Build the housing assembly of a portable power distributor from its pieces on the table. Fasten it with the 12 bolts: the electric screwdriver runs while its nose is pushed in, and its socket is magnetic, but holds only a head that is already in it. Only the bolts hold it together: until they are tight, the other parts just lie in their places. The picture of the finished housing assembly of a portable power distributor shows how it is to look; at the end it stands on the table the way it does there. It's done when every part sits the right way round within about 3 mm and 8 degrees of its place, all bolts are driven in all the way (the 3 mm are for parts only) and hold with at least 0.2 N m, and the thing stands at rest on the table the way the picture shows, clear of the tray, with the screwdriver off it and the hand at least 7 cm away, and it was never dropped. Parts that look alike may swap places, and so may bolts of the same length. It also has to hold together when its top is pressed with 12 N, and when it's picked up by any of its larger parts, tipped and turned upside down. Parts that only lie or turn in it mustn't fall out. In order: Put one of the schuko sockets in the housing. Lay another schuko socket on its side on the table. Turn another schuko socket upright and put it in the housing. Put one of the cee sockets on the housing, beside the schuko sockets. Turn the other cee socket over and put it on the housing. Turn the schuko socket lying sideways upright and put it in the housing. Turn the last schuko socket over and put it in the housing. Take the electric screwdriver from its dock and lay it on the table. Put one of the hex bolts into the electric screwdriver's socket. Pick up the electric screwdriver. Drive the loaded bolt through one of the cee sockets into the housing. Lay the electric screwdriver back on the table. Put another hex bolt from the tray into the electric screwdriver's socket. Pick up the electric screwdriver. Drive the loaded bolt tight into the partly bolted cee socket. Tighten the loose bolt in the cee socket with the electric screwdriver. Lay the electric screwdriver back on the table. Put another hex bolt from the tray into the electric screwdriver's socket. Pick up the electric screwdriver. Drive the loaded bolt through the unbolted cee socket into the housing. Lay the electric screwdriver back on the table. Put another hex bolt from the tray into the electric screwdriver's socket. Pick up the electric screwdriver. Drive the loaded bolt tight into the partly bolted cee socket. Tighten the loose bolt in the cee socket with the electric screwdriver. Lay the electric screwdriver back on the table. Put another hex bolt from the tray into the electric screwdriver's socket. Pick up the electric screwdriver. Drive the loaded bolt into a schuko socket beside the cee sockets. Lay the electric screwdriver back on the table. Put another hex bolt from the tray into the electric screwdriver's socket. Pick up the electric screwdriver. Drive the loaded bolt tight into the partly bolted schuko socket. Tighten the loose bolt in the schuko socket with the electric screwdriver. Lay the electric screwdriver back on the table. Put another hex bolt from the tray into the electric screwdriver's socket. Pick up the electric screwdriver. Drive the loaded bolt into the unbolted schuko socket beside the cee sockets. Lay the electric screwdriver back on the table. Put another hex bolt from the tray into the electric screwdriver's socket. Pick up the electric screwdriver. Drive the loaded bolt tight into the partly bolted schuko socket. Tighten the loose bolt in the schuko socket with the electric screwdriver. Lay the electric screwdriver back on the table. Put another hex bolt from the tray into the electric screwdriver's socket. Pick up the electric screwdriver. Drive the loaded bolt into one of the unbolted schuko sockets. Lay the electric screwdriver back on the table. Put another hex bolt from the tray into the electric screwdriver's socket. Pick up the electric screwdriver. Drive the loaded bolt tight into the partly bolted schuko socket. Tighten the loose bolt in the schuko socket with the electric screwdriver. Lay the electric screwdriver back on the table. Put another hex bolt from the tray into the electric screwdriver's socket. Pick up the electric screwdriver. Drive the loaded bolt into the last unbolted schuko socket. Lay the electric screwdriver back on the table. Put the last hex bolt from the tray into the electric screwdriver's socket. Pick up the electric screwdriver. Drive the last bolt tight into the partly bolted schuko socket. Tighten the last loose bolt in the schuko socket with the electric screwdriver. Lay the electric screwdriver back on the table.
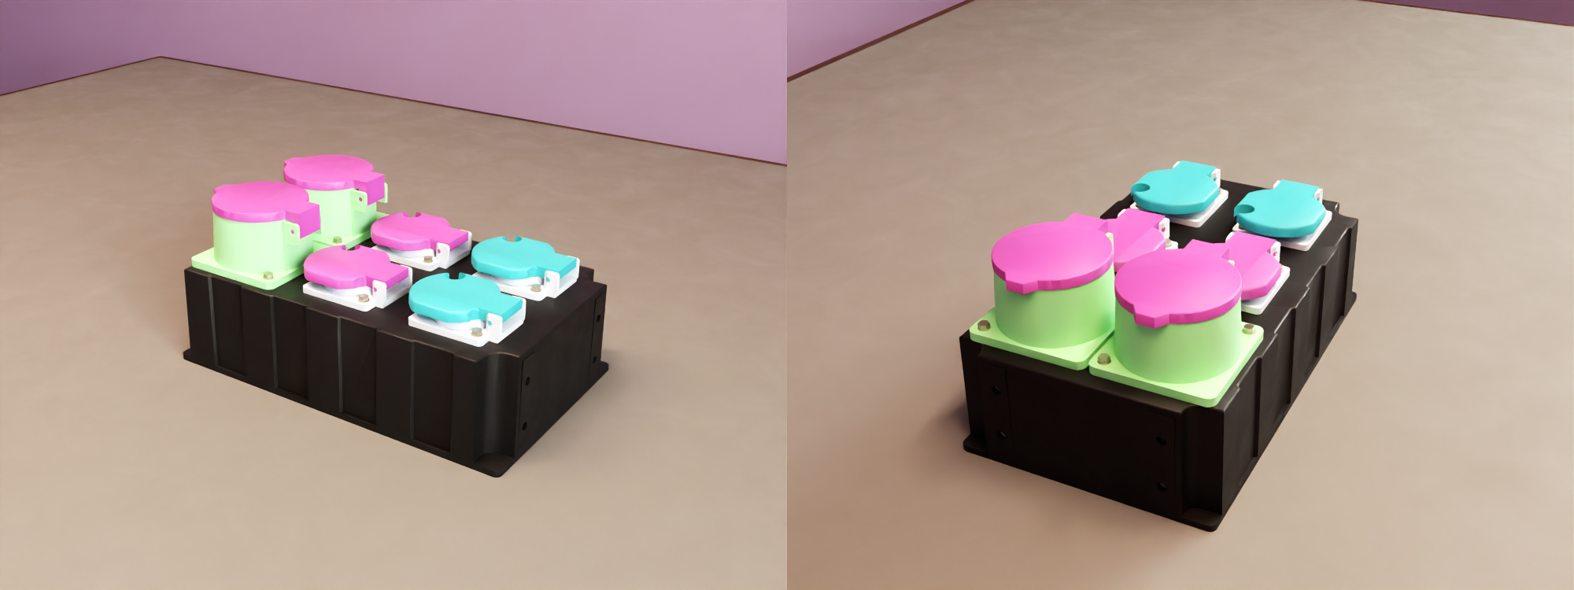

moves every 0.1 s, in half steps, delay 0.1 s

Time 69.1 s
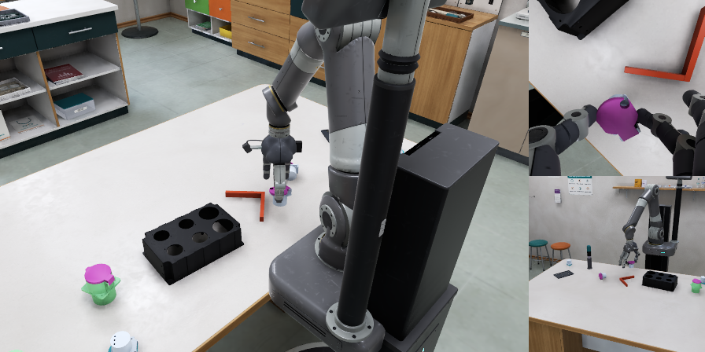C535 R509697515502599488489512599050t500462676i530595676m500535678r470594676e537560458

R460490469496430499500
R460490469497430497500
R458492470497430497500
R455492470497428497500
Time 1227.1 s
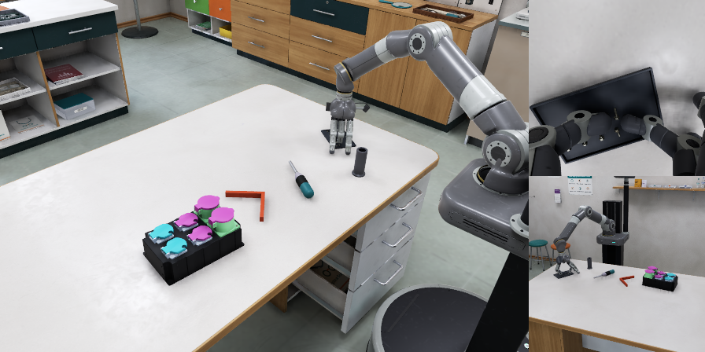C535 R576728642499600492489492401011t500481658i530605671m500515660r470607671e621606576

hold
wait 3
R500500500t500500501i500520486m500499499r500515487
R500492500t500503499i500517489m500496498r500513489
R502484501500504500500t500503498i500506496m500496498r500505496
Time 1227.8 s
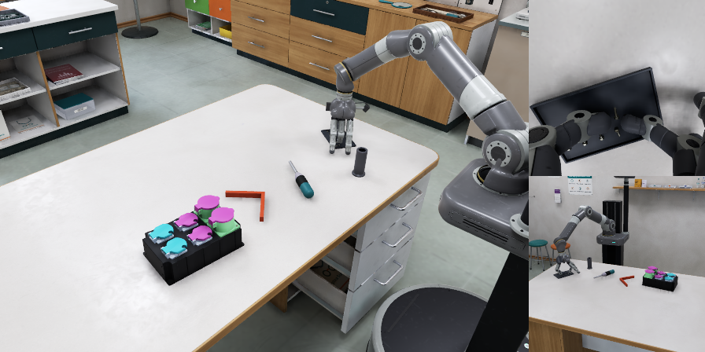C535 R576727642499600492489492401011t500481658i530609668m500515660r470612667e621606576

R502478501500518500500t500503498i500493505r500494505
R503478500500536500500t500502499m500498499r500493505
R502486501500554500500i500493505r500492506
R502494501498568499500t500500501i500510492m500502502r500510492
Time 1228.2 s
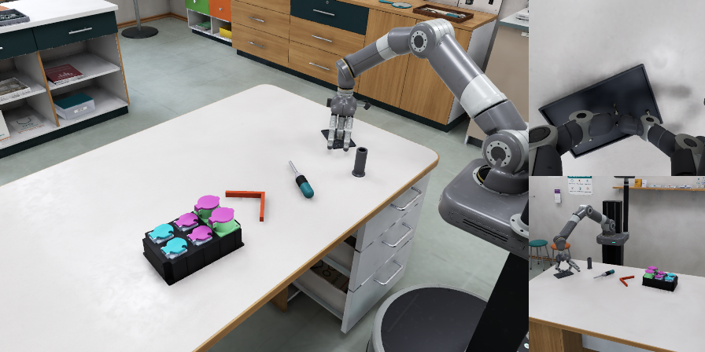C535 R576724642498600492475492403004t500484657i530614665m500511658r470615665e621603575

R501500498498574499500t500500501m500503502
R501502498500574497500i500511491
R501500498498574499500i500505496
R502498501500574500500
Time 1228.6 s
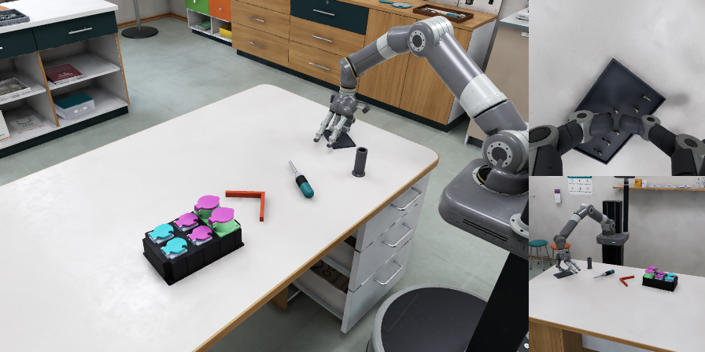C535 R576723642495600493428492431006t500484658i530622659m500513660r470623658e618602572

R502498501500574500500
R503498500500574500500e477494478
R501500498498574499500
R501498498498574499500
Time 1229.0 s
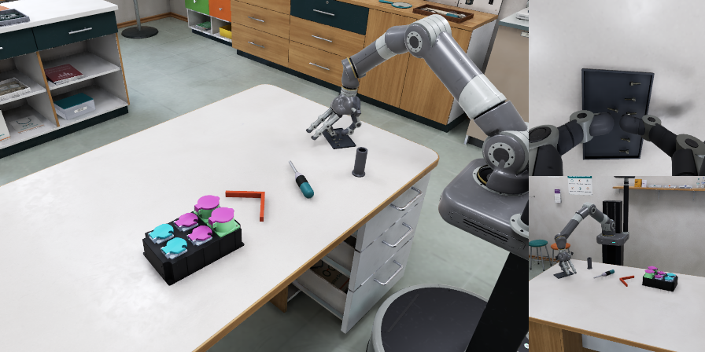C535 R577723642492600497401492488006t500484658i530625657m500513660r470624657e613600567

R503500500500574500500
R504500501500574500500
R503498500499574502500
R501500498499572502500
